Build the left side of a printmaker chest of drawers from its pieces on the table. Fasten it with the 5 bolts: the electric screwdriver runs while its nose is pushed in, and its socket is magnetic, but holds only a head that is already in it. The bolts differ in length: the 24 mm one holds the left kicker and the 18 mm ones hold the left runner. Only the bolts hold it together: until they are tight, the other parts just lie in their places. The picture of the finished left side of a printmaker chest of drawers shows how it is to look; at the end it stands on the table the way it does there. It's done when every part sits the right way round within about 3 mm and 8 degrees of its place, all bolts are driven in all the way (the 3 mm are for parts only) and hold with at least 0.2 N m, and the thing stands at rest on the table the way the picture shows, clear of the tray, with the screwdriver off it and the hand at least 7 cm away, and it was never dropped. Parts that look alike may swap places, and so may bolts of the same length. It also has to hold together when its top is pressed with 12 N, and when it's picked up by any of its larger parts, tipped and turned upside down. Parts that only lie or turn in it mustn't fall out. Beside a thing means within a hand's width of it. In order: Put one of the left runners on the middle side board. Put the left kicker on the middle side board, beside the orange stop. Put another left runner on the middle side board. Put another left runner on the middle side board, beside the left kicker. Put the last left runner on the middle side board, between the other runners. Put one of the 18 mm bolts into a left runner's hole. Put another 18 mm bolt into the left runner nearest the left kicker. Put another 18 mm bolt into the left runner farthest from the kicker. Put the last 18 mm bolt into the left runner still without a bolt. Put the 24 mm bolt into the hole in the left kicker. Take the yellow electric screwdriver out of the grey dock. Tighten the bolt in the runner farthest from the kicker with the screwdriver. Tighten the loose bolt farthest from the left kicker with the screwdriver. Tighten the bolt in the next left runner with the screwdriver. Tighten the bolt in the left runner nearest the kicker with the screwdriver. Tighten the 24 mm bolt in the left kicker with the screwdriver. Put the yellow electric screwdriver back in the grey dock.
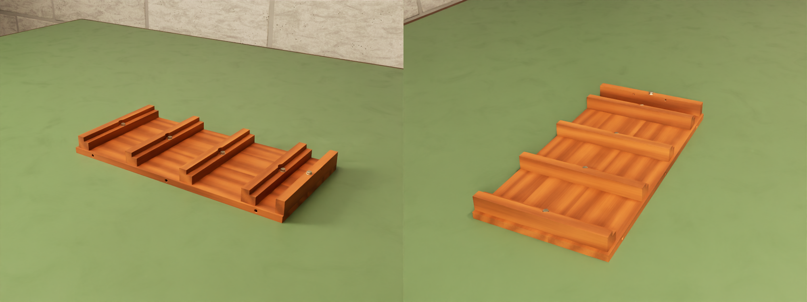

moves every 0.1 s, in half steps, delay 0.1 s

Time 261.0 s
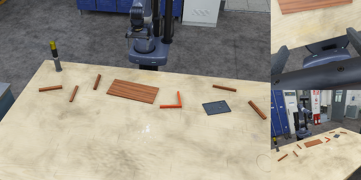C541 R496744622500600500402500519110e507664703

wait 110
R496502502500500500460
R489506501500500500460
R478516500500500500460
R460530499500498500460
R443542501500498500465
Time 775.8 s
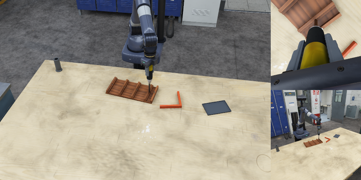C541 R514768592500600500565500576035e502675667

hold
hold
R499504503
hold
hold
hold
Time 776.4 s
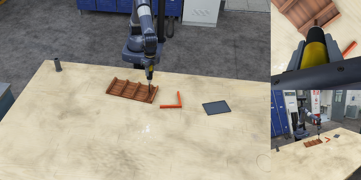C541 R514769592500600500565500576035e502675667

hold
hold
R498504501
hold
hold
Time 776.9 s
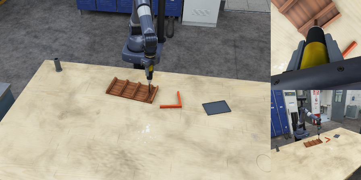C541 R514769592500600500565500576035e502675667

hold
hold
R499504503
hold
hold
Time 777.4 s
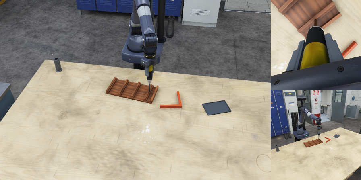C541 R514769591500600500565500576035e502675667

R498504501
hold
hold
hold
R499504503
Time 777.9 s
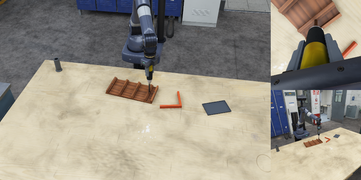C541 R514769591500600500565500576035e502675667

hold
hold
R498504501
hold
hold
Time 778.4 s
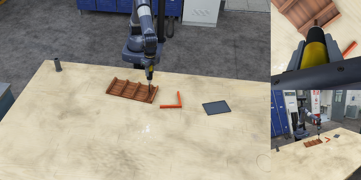C541 R514769592500600500565500576035e502675667

R499504503
hold
hold
R498504501
hold
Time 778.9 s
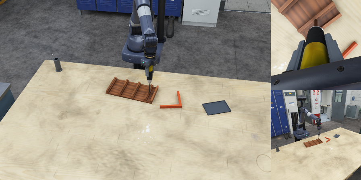C541 R514769592500600500565500576035e502675667

hold
R499506503
hold
hold
hold
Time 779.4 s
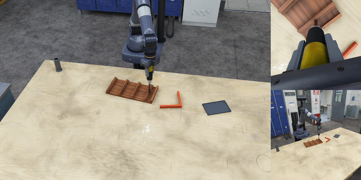C541 R514770592500600500565500576035e502675667

hold
hold
hold
hold
R498506501
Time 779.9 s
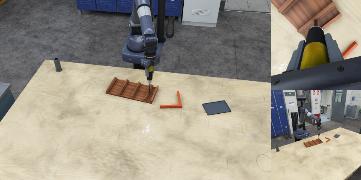C541 R514770592500600500565500576035e502675667

hold
hold
hold
hold
hold
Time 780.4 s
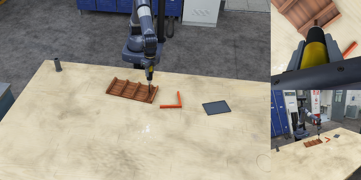C541 R514770591500600500565500576035e502675667

hold
R499506503
hold
hold
hold
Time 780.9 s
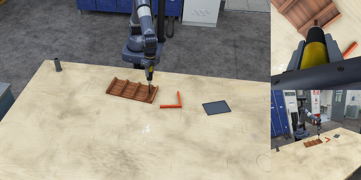C541 R514770592500600500565500576035e502675667

hold
hold
hold
hold
R498506501
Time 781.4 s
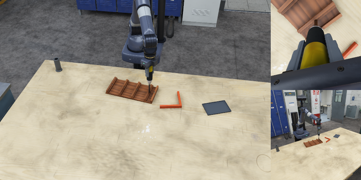C541 R514770592500600500565500576035e502675667

hold
hold
hold
hold
hold
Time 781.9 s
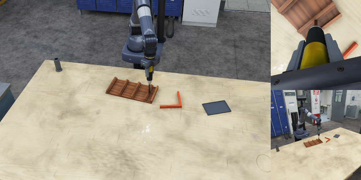C541 R514770591500600500565500576035e502675667

R499506503
hold
hold
hold
hold
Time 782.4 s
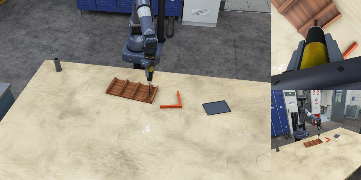C541 R514771592500600500565500576035e502675667

hold
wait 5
R503500501501500502500
R506496499503500505500
R518498496505500515500
R531500492509500524500
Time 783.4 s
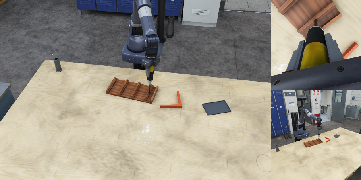C541 R515770591497600501565501576035e503675666

R539504488510500531500
R540506487511500532500
R537508489509500529500
R533508491508500527500
R526506494505500520500
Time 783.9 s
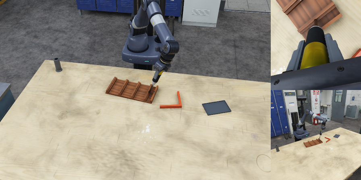C541 R525772588468594511563512577035e515684656

R516504497503500512500
R508500498500500504500
R503496501
R500492500
R498488501
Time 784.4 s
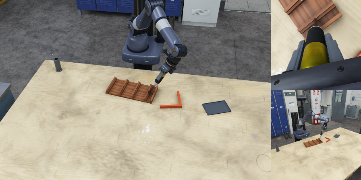C541 R529773587460591513562516577035e521690651

hold
R499492503
hold
hold
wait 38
R499488503
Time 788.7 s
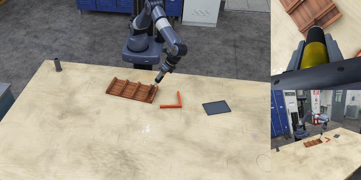C541 R529772587460591513562516577035e520689652

R497480504
R491466504497500490500
R483458506494500478500
R475456512491502467500
R472458516487502460500
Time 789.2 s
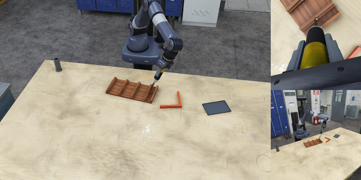C541 R526765587470595510563512577035e517685656

R471464514486500462500
R477472511488500470500
R484482508492500479500
R491488504497498488500
R495494503497498495500
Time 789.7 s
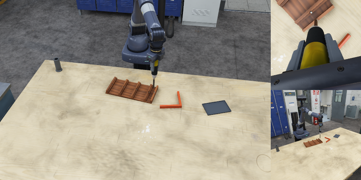C541 R521758590498600501565501576035e505675668

R499494503499500498500
R499494503
hold
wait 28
R500498504
R505500511
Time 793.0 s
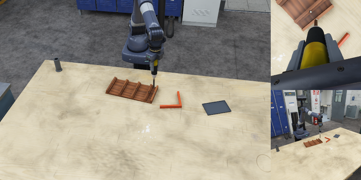C541 R520758590499600500565500576035e504674669

R512506521
R524514533
R534520544
R534522544
R524520535
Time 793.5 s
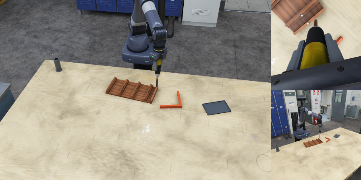C541 R527762598499600500565500576035e505673672

R512518521
R503512507
R501506502
hold
R499496503
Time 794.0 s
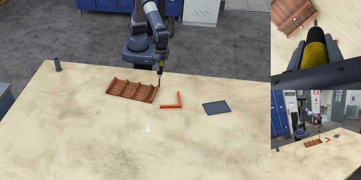C541 R530767601499600500565500576035e507672674

hold
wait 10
R496500502
R496508500
R496512502
R499512503
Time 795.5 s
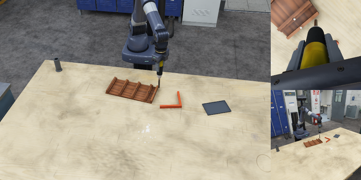C541 R529768601500600500565500576035e507672673

R499510503
R498508501
R496504502
hold
hold
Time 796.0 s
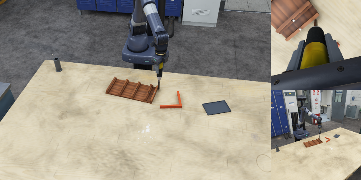C541 R529771601499600501565500576035e507673672

R496496502
hold
R496496502
hold
R497496504
R495496504
hold
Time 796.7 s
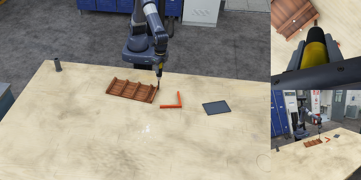C541 R529771601499600500565500576035e507673672

R496496502
R496496502
hold
hold
hold
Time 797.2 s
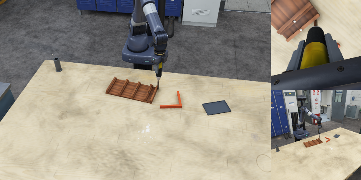C541 R528771601500600500565500576035e507673672

R501496502
R503496501
hold
R498496501
hold
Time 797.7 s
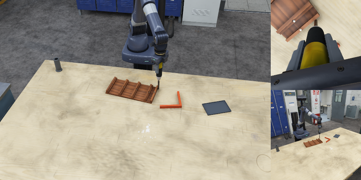C541 R529771601499600501565500576035e507673672

hold
hold
hold
hold
hold
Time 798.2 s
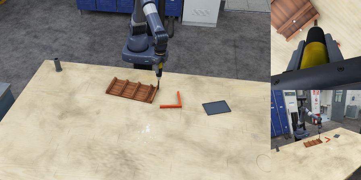C541 R528771601499600500565500576035e507673672

R498490501
R498480501
R496466497
R491456491
R479456475
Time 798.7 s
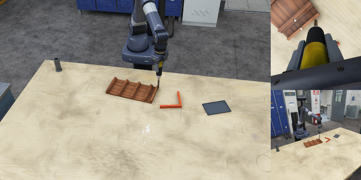C541 R528768601500600500565500576035e506672673

R468460462
R468468460
R473476466
R483484479
R489490490
